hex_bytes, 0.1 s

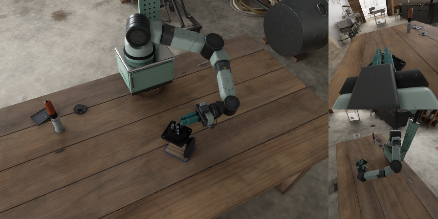R 101 918 696, -94 10 -31, -31 1 95, 9. Camera 1113, 1 77 64, 100 -2 0

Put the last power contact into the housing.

7DD800806800800800FFA
